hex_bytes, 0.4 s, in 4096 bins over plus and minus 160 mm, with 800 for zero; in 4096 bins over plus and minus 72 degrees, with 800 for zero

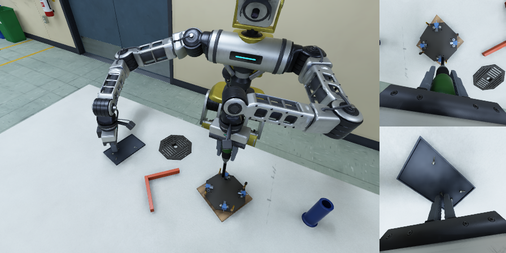R -289 637 545, -3 100 -1, 21 0 -98, 8. L 139 503 414, 6 100 -2, -88 7 48, 36. Base. Camera 658, 3 68 73, 100 -4 0

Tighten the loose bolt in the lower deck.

8038008587FE7F47FEF35800800800800800800C24800800800
